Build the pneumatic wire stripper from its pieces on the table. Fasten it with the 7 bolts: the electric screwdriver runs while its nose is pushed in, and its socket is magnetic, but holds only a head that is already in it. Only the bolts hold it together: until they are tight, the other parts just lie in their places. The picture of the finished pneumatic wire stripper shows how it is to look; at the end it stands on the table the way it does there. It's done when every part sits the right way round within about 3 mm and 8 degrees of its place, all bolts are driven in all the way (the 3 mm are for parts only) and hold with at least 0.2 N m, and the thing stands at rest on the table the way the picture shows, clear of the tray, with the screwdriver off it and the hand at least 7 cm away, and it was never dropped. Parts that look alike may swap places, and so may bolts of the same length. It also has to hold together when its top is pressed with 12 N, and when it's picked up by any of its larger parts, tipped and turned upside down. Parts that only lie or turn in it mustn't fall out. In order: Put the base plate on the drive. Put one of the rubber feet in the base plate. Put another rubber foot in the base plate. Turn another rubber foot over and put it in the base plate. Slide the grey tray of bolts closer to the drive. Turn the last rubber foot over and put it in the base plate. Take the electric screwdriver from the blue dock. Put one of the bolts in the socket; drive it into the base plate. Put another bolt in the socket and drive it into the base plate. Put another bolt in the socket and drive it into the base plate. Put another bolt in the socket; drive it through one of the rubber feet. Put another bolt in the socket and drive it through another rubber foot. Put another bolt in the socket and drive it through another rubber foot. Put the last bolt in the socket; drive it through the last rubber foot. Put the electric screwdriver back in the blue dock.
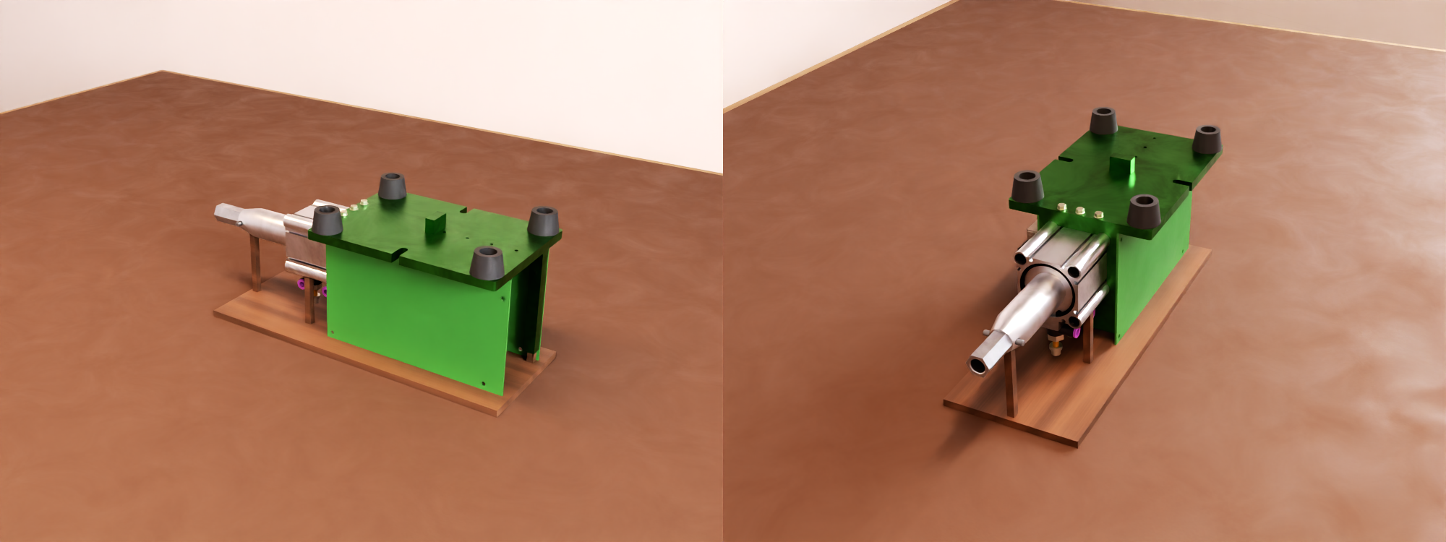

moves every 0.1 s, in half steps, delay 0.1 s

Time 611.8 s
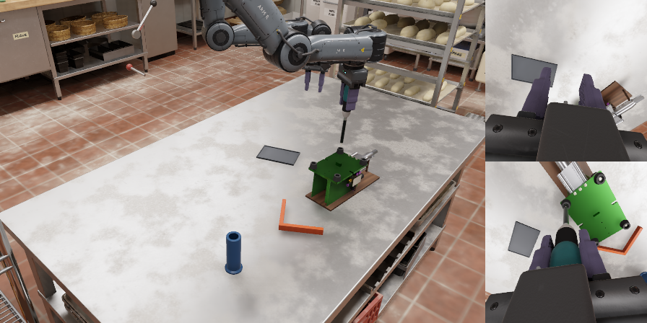C532 R588642563500600500526500403034e531580510 L573657628500600501595501468040e484598609

hold
hold
hold
hold
hold
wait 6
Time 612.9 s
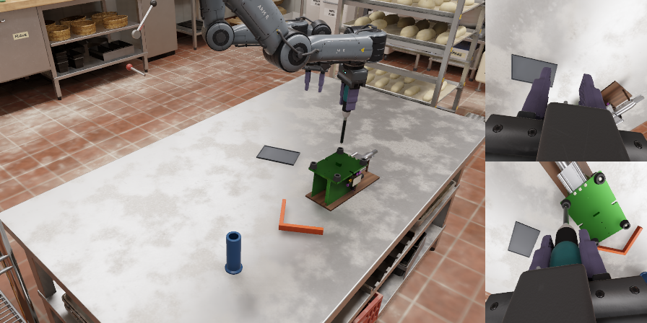C532 R588642563500600500526500403034e531580510 L573657628500600501595501468040e484598609

hold
hold
hold
hold
hold
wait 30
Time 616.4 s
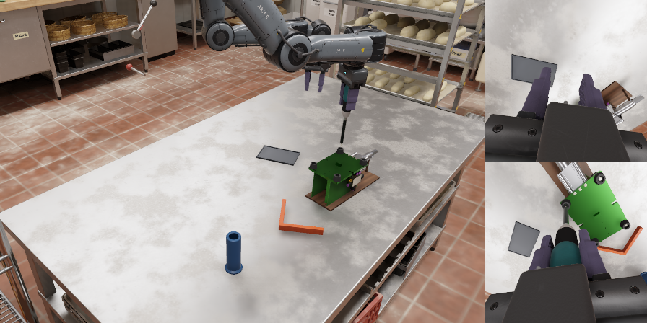C532 R588642563500600500526500403034e531580510 L573657628500600501595501468040e484598609

hold
hold
hold
hold
hold
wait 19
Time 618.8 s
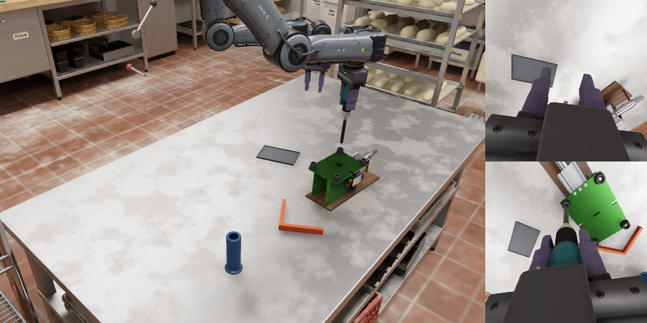C532 R588642563500600500526500403034e531580510 L573657628500600501595501468040e484598609

hold
hold
hold
hold
hold
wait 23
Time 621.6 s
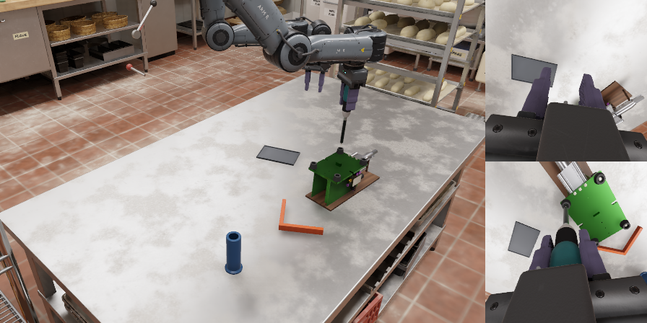C532 R588642563500600500526500403034e531580510 L573657628500600501595501468040e484598609

hold
R500502500e494504501
R498510498
R498514498
R500516496e495506491
R500514498
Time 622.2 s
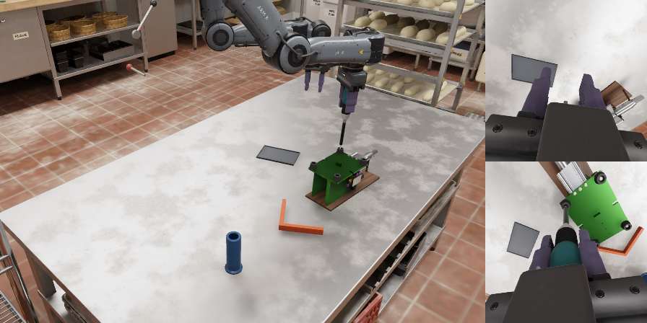C532 R588645562501600500526500403034e531581509 L573657628500600501595501468040e484598609

R498512500
R500508500500500500500
R500510500
R500510500
hold
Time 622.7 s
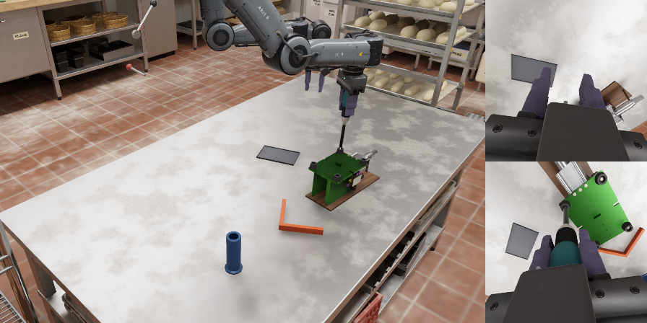C532 R588647562500600500525500403034e530581508 L573657628500600501595501468040e484598609

hold
R496500498
hold
hold
hold
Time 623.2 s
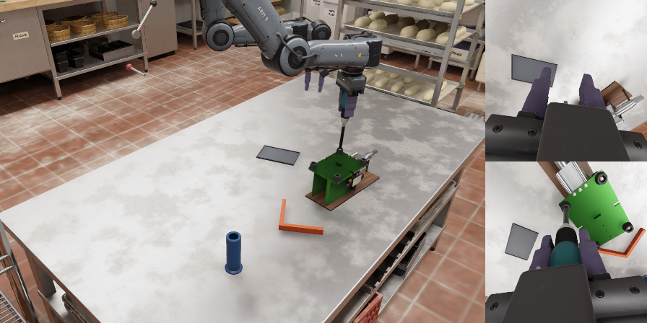C532 R588648562500600500526500403034e530582507 L573657628500600501595501468040e484598609

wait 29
R502500500
R502504500
R502508500
R502510500
R498510500
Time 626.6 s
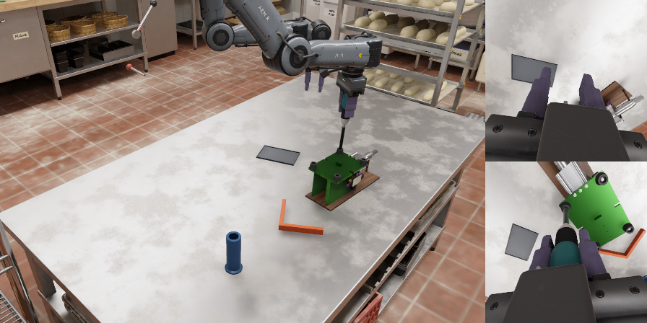C532 R588649562500600500526500403034e531581507 L573657628500600501595501468040e484598609

R496508498
hold
R496508496
R494510495
hold
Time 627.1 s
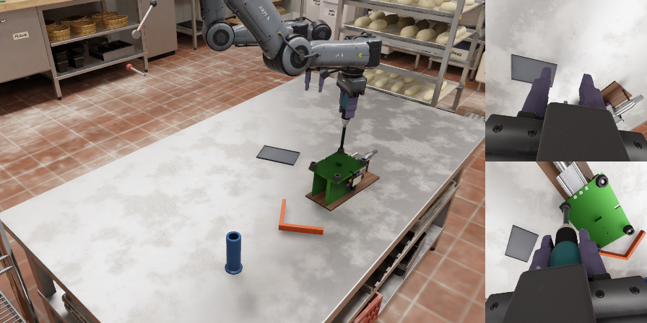C532 R588649562501600500526500403034e531581506 L573657628500600501595501468040e484598609

hold
hold
hold
hold
R496508500
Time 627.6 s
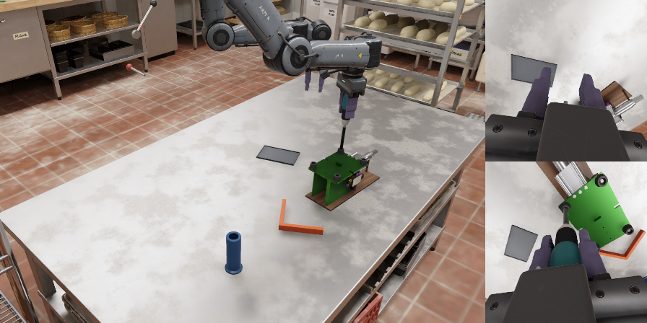C532 R588649562501600500526500403034e531581506 L573657628500600501595501468040e484598609

hold
hold
R494508497
hold
R492510497
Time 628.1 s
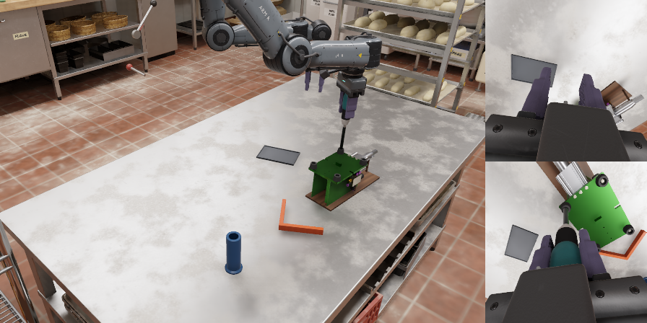C532 R588649562501600500526499403034e531581506 L573657628500600501595501468040e484598609

R494510497
hold
R496508496
hold
hold
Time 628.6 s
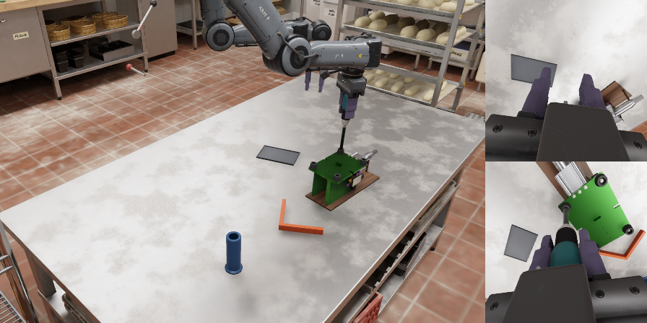C532 R588649562501600500526500403034e531582506 L573657628500600501595501468040e484598609

hold
R494510499
hold
R494508501
hold
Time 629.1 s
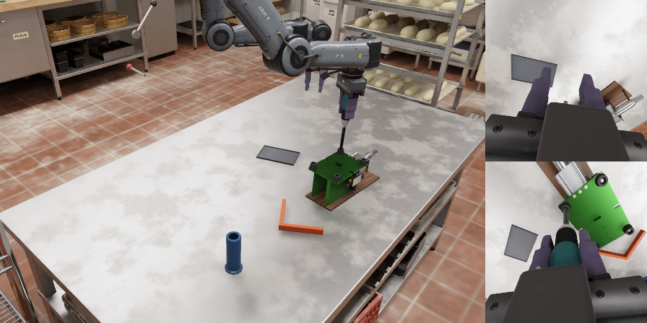C532 R588649562501600500526499403034e531582506 L573657628500600501595501468040e484598609

hold
hold
hold
R494508497
hold
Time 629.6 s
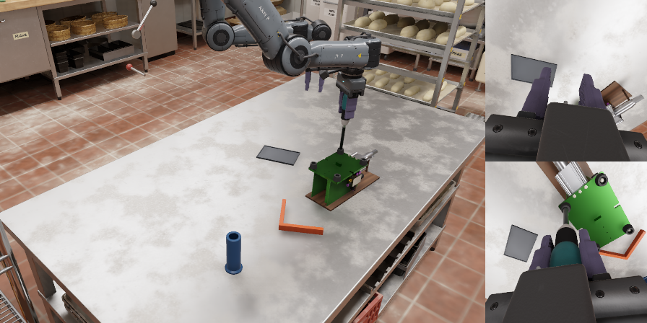C532 R588649562501600499526499403034e531581506 L573657628500600501595501468040e484598609

hold
hold
hold
hold
hold
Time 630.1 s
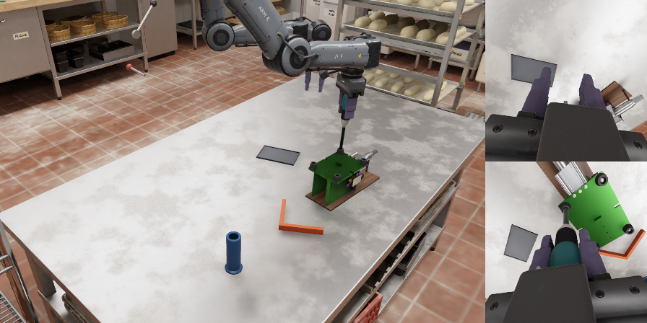C532 R588649562501600500526500403034e530582506 L573657628500600501595501468040e484598609

hold
R496510500
R496510498
hold
R494510497
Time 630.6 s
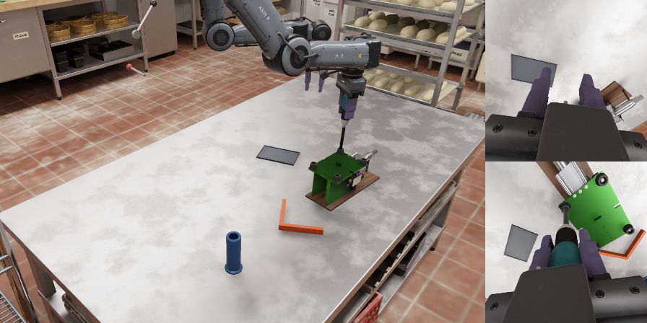C532 R588649562501600500526500403034e531581506 L573657628500600501595501468040e484598609

hold
hold
hold
hold
hold
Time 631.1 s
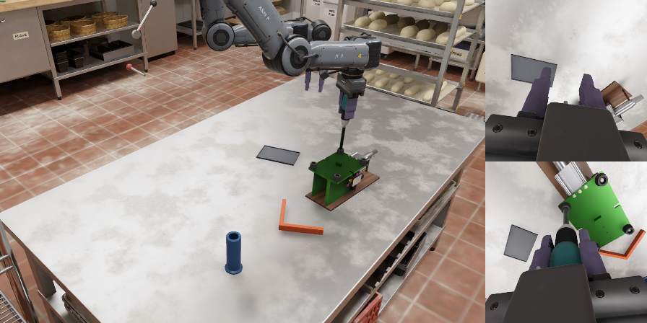C532 R588650562501600500526500403034e531582506 L573657628500600501595501468040e484598609

hold
R494508497
hold
hold
hold
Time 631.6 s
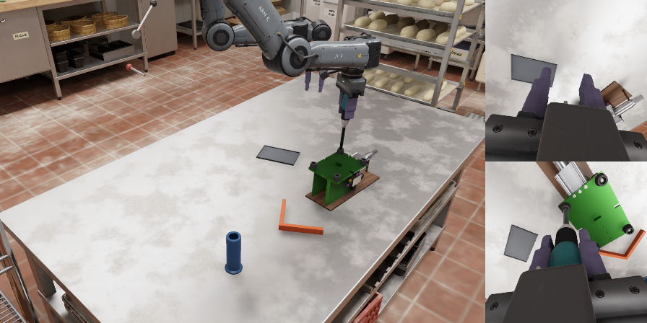C532 R588650562501600500526499403034e530582506 L573657628500600501595501468040e484598609

hold
hold
hold
hold
hold
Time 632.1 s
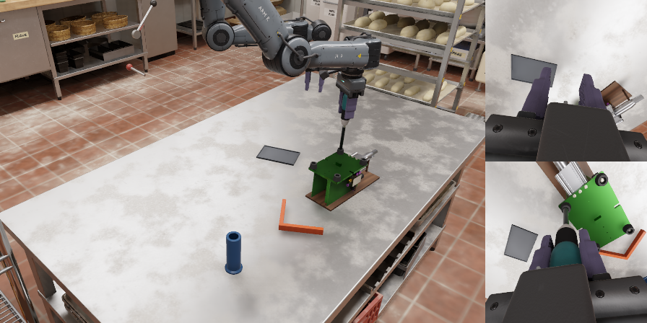C532 R588649562501600500526499403034e530582506 L573657628500600501595501468040e484598609

hold
R496506500
R498502500
R498500500
R496498500
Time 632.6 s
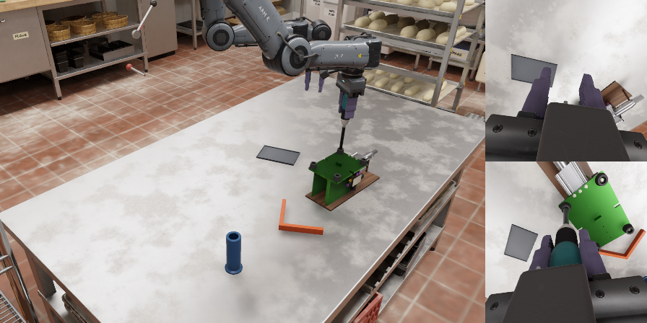C532 R588649562501600500526500403034e531581507 L573657628500600501595501468040e484598609

R496498500
R498496500
R502494500
hold
hold
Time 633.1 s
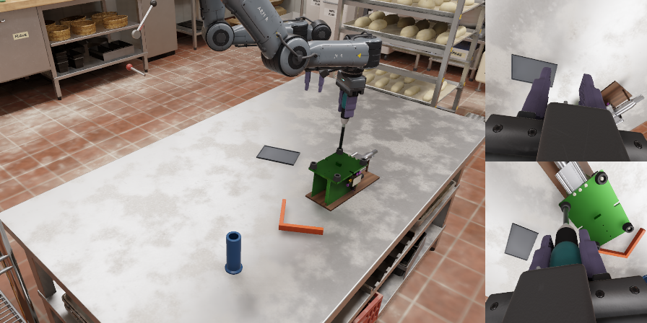C532 R588648562500600500526500403034e530582507 L573657628500600501595501468040e484598609

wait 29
R500500500
R500506500
R500510500
R500510498
R498510498
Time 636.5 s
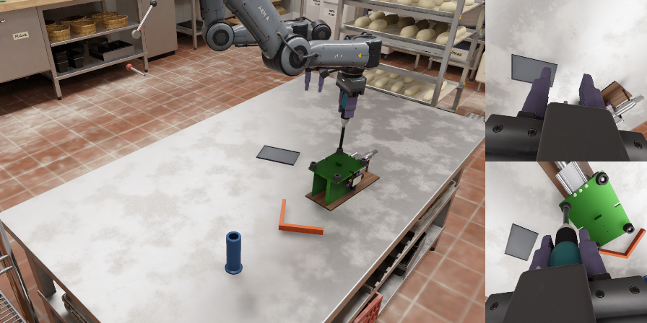C532 R588649562500600500526500403034e531581507 L573657628500600501595501468040e484598609

hold
hold
R496508498
hold
hold
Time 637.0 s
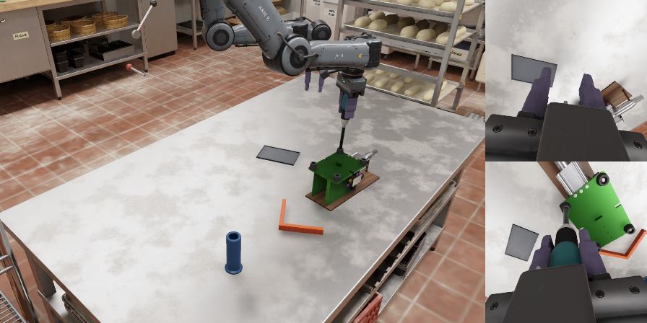C532 R588649562500600500526500403034e531581507 L573657628500600501595501468040e484598609

hold
hold
R496508496
hold
hold
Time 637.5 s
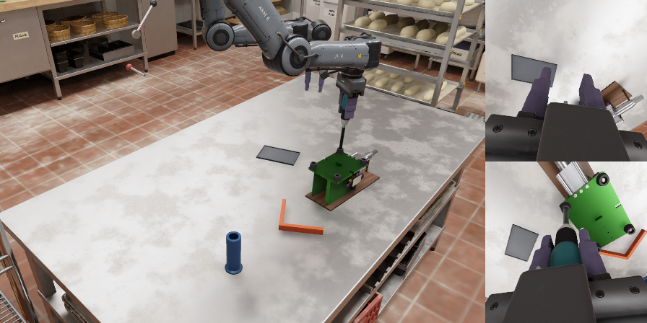C532 R588650562500600500526500403034e531582506 L573657628500600501595501468040e484598609

hold
R496508498
hold
R496508496
R496510496
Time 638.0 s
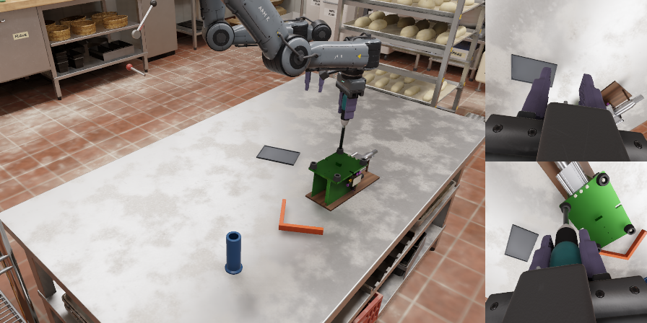C532 R588650562501600500526500403034e530582506 L573657628500600501595501468040e484598609

hold
R497508494
hold
hold
hold
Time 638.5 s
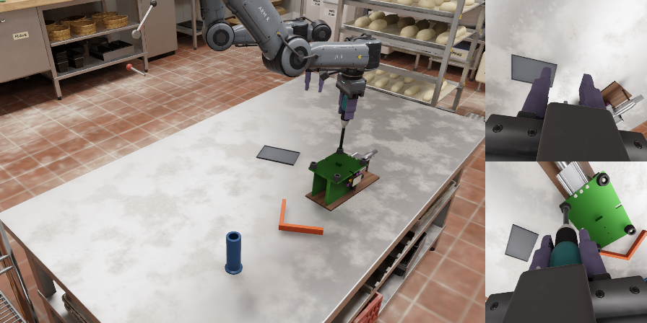C532 R588650562500600501526501403034e530582506 L573657628500600501595501468040e484598609

R496508496
R494510495
R494510497
R494508497
hold
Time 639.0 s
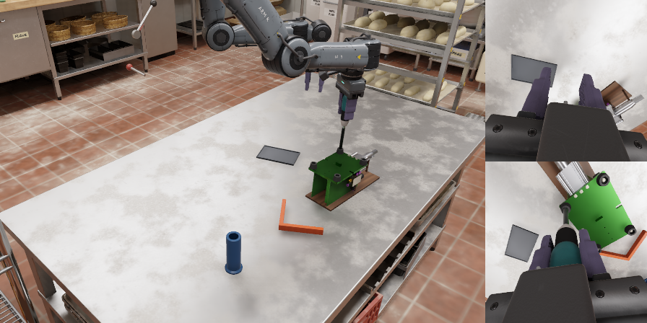C532 R588650562501600501526500403034e530582505 L573657628500600501595501468040e484598609

R494508497
R494510497
hold
R496510496
R496508496
